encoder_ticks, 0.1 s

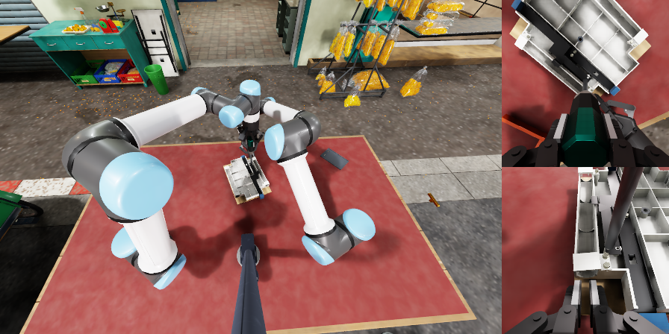R joints 23 56 55 61 87 3, 554 -51 30, -73 -24 -64, -32 95 0, 8. L joints 35 19 85 103 90 5, 490 -42 225, -2 -1 -100, 50 87 -1, 33. Camera -89 -5 852, 56 -4 -83, -6 -100 0
2309,2687,2670,2738,3037,2081,8,2443,2269,3013,3222,3069,2102,33

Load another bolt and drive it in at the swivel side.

2310,2686,2676,2745,3038,2081,9,2443,2271,3018,3228,3069,2102,0
